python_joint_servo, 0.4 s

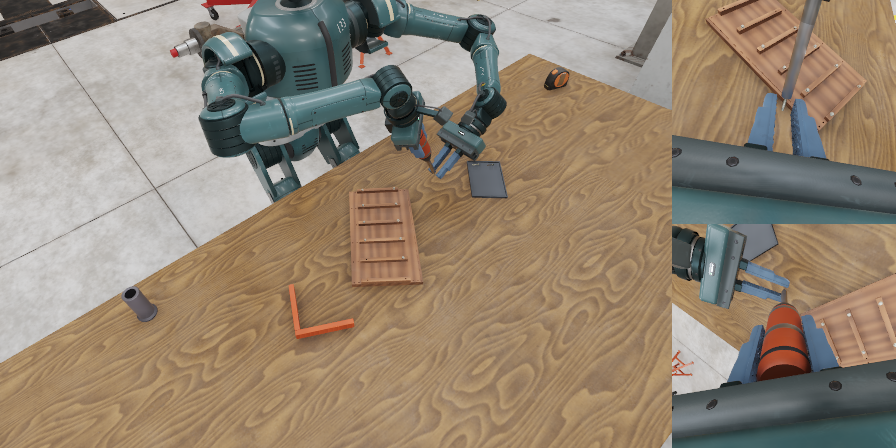R joints 105 27 -94 99 -67 65 -146, 441 22 253, 0 47 -88, 57 -72 -38, 36. L joints 63 56 -77 104 -60 50 -63, 440 101 120, 0 -81 -58, -100 0 0, 17. Torso joints 342. Base. Camera 920 -545 851, -54 36 -76, 62 78 -7
right.servo_j([1.827, 0.476, -1.639, 1.726, -1.171, 1.128, -2.543])
right.gripper.move(0.036)
left.servo_j([1.102, 0.975, -1.338, 1.809, -1.043, 0.870, -1.103])
left.gripper.move(0.017)
torso.move(0.342)
base.move(0.000, 0.000, 0.000)

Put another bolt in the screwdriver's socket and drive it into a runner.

right.servo_j([1.828, 0.478, -1.637, 1.726, -1.170, 1.128, -2.543])
right.gripper.move(0.000)
left.servo_j([1.101, 1.006, -1.318, 1.805, -1.016, 0.902, -1.130])
